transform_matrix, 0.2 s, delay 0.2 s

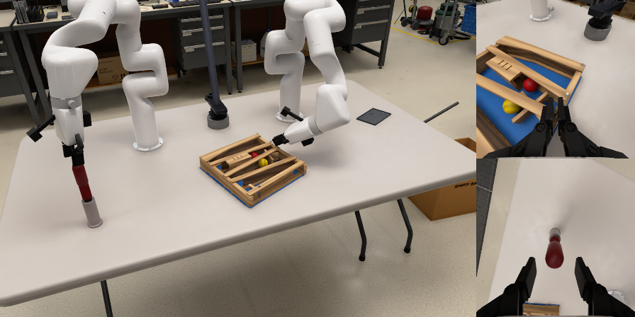R 501 -566 261, 5 -13 -99, -93 -37 0, 58. L 374 138 87, -57 -62 -54, -73 68 -1, 6. Camera 1566 -414 833, -81 26 -53, 33 94 -4
right matrix: 0.368 -0.928 0.049 0.501 -0.919 -0.372 -0.135 -0.566 0.143 0.005 -0.990 0.261; gripper: 0.058
left matrix: -0.375 -0.731 -0.571 0.374 -0.393 0.683 -0.616 0.138 0.840 -0.006 -0.543 0.087; gripper: 0.006

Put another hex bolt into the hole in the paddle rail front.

right matrix: 0.368 -0.929 0.049 0.501 -0.919 -0.371 -0.135 -0.566 0.143 0.005 -0.990 0.261
left matrix: -0.294 -0.728 -0.620 0.376 -0.303 0.686 -0.662 0.140 0.906 -0.007 -0.422 0.084; gripper: 0.000
